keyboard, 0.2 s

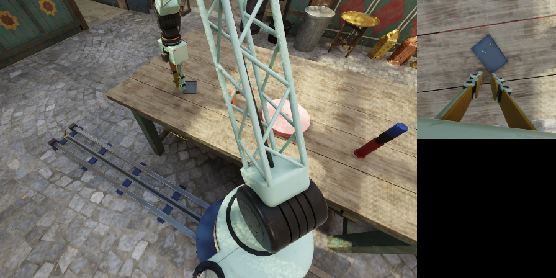R -165 606 778, 0 100 0, 71 0 -70, 28. Base. Camera 664, 0 83 56, 100 0 0

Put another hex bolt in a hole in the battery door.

> d1 e1
